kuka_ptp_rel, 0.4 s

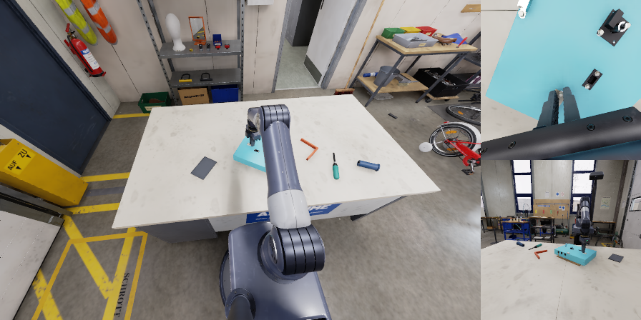R joints 0 76 43 0 61 -107, 685 2 84, -1 1 -100, -96 -29 1, 11. Torso joints 586. Base. Head -6 54. Camera 15 146 843, 58 -6 -81, -10 -99 0

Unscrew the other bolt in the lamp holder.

PTP_REL {A1 -0.08, A2 -0.06, A3 0.23, A4 -0.04, A5 -0.31, A6 43.73}
